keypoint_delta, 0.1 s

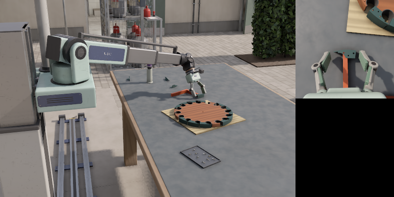R 312 706 1867, 34 83 -44, -79 0 -61, 74. Base. Camera 728, 0 37 93, 100 1 0

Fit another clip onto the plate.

R500500500503500503496500497 B500500500
